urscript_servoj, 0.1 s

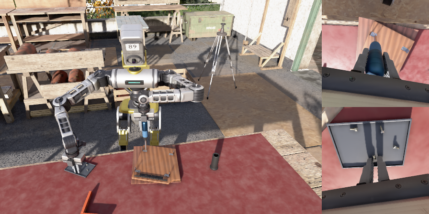R joints 70 45 -85 74 -101 77 -140, 516 -300 18, 0 0 -100, 19 98 0, 11. L joints 98 31 -91 116 -83 90 -94, 357 76 196, 0 1 -100, -3 100 1, 32. Torso joints 375. Base. Camera 1407 168 1005, -85 0 -53, 0 100 0
servoj([1.2196, 0.7881, -1.4779, 1.2881, -1.7673, 1.3497, -2.4382]) # right
rq_move(230) # right
servoj([1.7049, 0.5431, -1.5859, 2.0292, -1.4475, 1.5649, -1.6319]) # left
rq_move(180) # left
set_torso([0.375])
set_base([0.000, 0.000, 0.0000])

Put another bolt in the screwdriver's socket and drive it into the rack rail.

servoj([1.2126, 0.7838, -1.4796, 1.2802, -1.7703, 1.3410, -2.4373]) # right
servoj([1.7002, 0.5410, -1.5881, 2.0318, -1.4518, 1.5617, -1.6272]) # left
rq_move(203) # left
set_base([0.000, 0.000, 0.0002])
